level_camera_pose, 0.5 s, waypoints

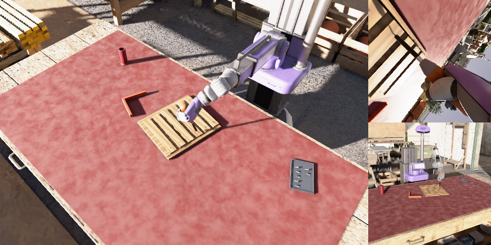R -44 940 817, -89 34 29, -14 41 -90, 0, tips 36 65 102, 19 31 74, 5 29 74, -8 26 69, -20 27 69. Base. Camera 1092, 0 77 63, 100 0 0
R489735454411534529486541410000t500500500i500500500m500500500r500500500l500500500 B500500500

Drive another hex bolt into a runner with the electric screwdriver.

R489735455411534529486541410000t498505497i501499489m500500497r499503483l503500483
